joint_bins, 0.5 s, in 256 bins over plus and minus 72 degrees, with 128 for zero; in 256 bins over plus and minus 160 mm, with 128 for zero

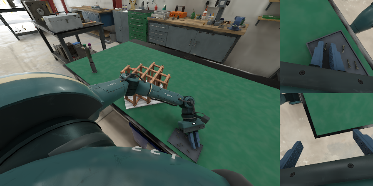R joints 116 65 -105 115 -77 94 -41, 398 -290 270, 0 0 -100, 100 0 0, 110. L joints 63 20 -93 72 -57 63 -93, 398 -35 22, -44 -63 -64, -81 58 -1, 14. Torso joints 380. Base. Head 41 45. Camera 91 53 550, 54 46 -71, 65 -76 0

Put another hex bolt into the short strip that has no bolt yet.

128 128 128 128 128 128 128 254 127 127 128 126 128 128 127 33 128 128 128 128 128 128
